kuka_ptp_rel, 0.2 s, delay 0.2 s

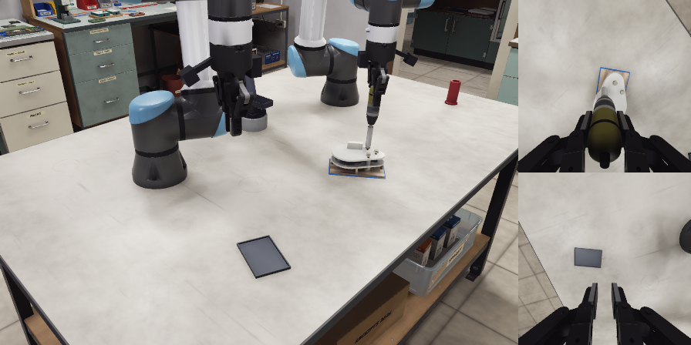R joints -29 -20 115 95 90 -101, 428 -471 291, 1 -1 -100, -95 30 -1, 18. L joints 32 7 103 110 91 -103, 431 36 211, 1 2 -100, 71 -70 -1, 33. Camera 1019 -997 628, -61 62 -50, 71 70 0

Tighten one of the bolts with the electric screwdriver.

L: PTP_REL {A1 0.02, A2 0.07, A3 0.15, A4 0.22, A5 0.00, A6 0.02}
L: GRIP(23.1)
